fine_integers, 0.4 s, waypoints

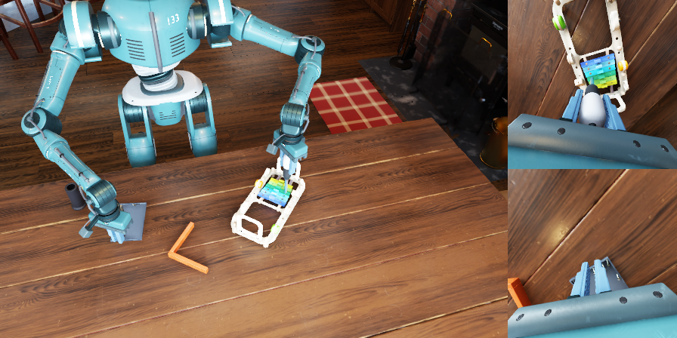R 535 -218 32, 0 -1 -100, -53 -85 1, 10. L 489 334 165, 0 1 -100, -95 -31 0, 34. Base. Camera 1309 -23 1074, -66 20 -72, 26 96 2
53457,-21782,3197,30109,-8687,74,1039,48905,33373,16457,-25343,18414,182,3429,0,0,0

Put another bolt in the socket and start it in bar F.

53501,-21773,3169,30101,-8686,63,1039,48905,33402,16620,-25340,18428,102,0,-7,-20,-1
